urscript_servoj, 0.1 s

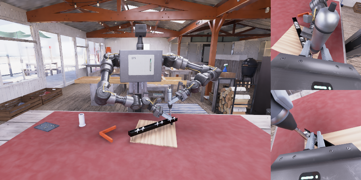R joints 55 11 -106 104 3 -34 -120, 400 170 74, 30 83 -47, 94 -34 -1, 11. L joints 47 67 -66 129 -41 13 -134, 359 179 179, -2 -84 -54, -99 9 -10, 35. Torso joints 746. Base. Camera 1359 -188 527, -96 11 -24, 11 99 0
servoj([0.9551, 0.1918, -1.8465, 1.8096, 0.0525, -0.5929, -2.0869]) # right
rq_move(230) # right
servoj([0.8235, 1.1651, -1.1469, 2.2511, -0.7162, 0.2288, -2.3420]) # left
rq_move(173) # left
set_torso([0.746])
set_base([0.000, 0.000, 0.0000])

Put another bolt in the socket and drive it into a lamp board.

servoj([0.9555, 0.1885, -1.8492, 1.8020, 0.0416, -0.5973, -2.0819]) # right
servoj([0.8189, 1.1619, -1.1487, 2.2454, -0.7134, 0.2393, -2.3400]) # left
rq_move(254) # left
